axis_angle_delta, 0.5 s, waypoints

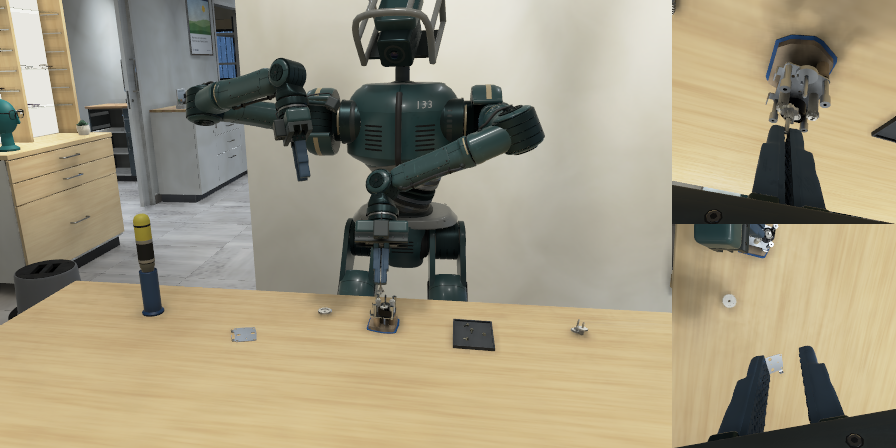R 456 -166 314, 33 20 -92, 84 38 38, 26. L 466 -8 97, 58 4 -81, -7 100 0, 2. Base. Camera 1529 118 530, -94 -19 -28, -19 98 -3

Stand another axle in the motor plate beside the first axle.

right position: 0.0 0.0 0.0; rotation: 0.73 -0.30 0.61 0.1
left position: 0.0 0.0 -2.2; rotation: -0.17 -0.99 0.02 0.1; gripper: 0.0
